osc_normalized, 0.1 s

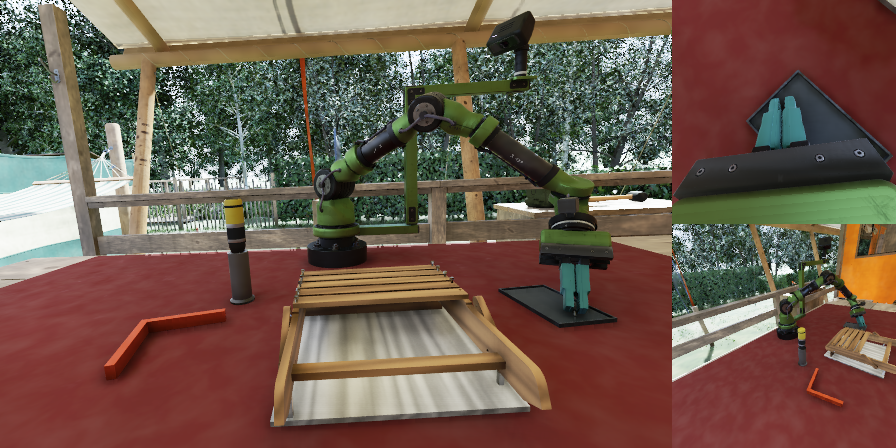R 380 393 22, 57 -30 -76, -47 -88 0, 6. Camera 864 39 243, -99 -4 -16, -4 100 -5

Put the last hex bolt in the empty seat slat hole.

[0.002, -0.003, 0.018, 0.003, 0.008, -0.014, 1.00]
